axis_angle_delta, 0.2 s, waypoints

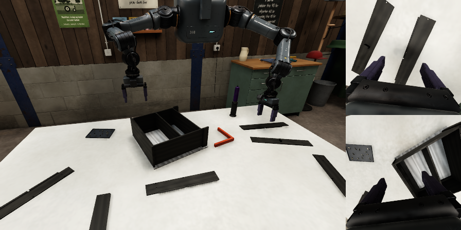R 404 -467 246, 0 0 -100, 0 100 0, 94. L 471 296 87, 9 -2 -100, -99 -8 -9, 94. Base. Camera 1260 -421 581, -87 15 -46, 18 98 -2

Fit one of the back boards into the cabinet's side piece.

right position: 0.0 0.0 0.0
left position: -1.1 2.6 0.3; rotation: 0.19 0.53 -0.82 6.3
